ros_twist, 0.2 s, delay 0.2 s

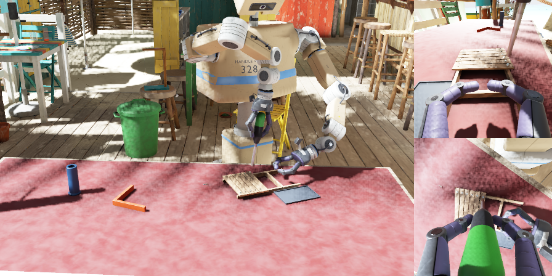R 284 -127 191, -1 -15 -99, -1 99 -15, 28, tips 0 -24 145, 0 21 146. L 354 -76 53, -9 -94 -34, -100 10 0, 12, tips 0 15 130, 0 -14 130. Base. Camera 1655 -1027 828, -83 41 -37, 44 90 0

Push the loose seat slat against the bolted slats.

right_twist: {linear: {x: -0.014, y: -0.006, z: -0.036}, angular: {x: 0.00, y: 0.00, z: 0.00}}
right_gripper: {position: 0.014}
right_thumb: {thumb_x: 0.000, thumb_y: 0.000, thumb_z: 0.000}
right_index: {index_x: 0.000, index_y: 0.000, index_z: 0.000}
left_twist: {linear: {x: 0.000, y: 0.000, z: 0.000}, angular: {x: 0.00, y: 0.00, z: 0.00}}
left_gripper: {position: 0.012}
left_thumb: {thumb_x: 0.000, thumb_y: 0.000, thumb_z: 0.000}
left_index: {index_x: 0.000, index_y: 0.000, index_z: 0.000}
cmd_vel: {linear: {x: 0.000, y: 0.000}, angular: {z: 0.00}}
